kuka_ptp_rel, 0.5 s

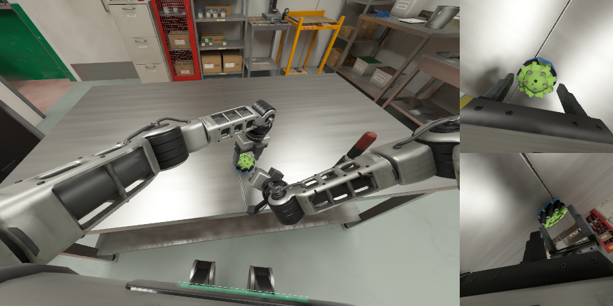R joints 78 27 -128 122 1 -80 -32, 418 -79 59, 79 12 -60, 17 90 40, 0. L joints 65 -8 -77 46 -120 94 83, 486 -25 39, -9 15 -99, 50 -85 -17, 88. Torso joints 407. Base. Head 5 50. Camera 116 7 516, 64 6 -77, 9 -100 0

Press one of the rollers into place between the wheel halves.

R: PTP_REL {A1 -1.83, A2 -1.40, A3 1.13, A4 -7.38, A5 -0.01, A6 5.20, A7 -0.61}
L: PTP_REL {A1 0.04, A2 0.10, A3 0.03, A4 0.27, A5 0.02, A6 0.13, A7 0.13}
